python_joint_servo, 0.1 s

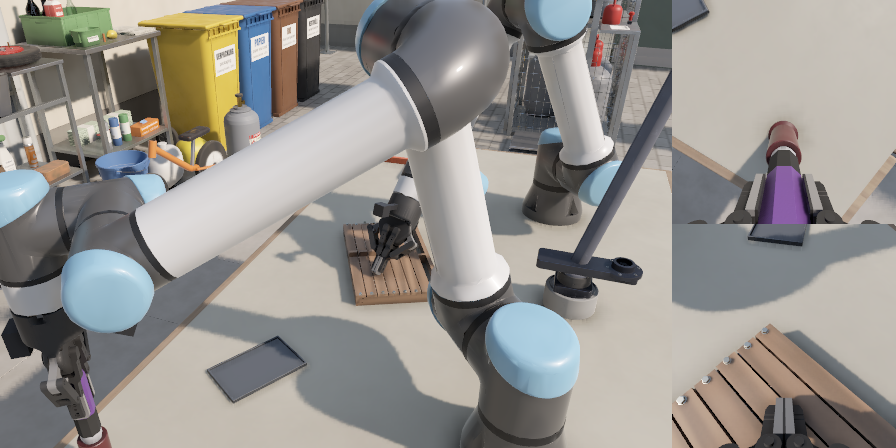R joints 33 25 133 192 68 -30, 383 60 812, 22 59 -78, 94 -34 1, 0. L joints -38 17 97 112 91 -4, 590 672 926, -4 -1 -100, -56 83 1, 27. Camera 72 1046 1454, 34 -82 -47, -93 -38 -2
right.servo_j([0.581, 0.443, 2.324, 3.351, 1.187, -0.532])
right.gripper.move(0.000)
left.servo_j([-0.668, 0.295, 1.699, 1.958, 1.587, -0.076])
left.gripper.move(0.027)

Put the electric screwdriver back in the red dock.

right.servo_j([0.588, 0.484, 2.315, 3.358, 1.201, -0.528])
left.servo_j([-0.670, 0.295, 1.699, 1.957, 1.578, -0.079])
left.gripper.move(0.018)
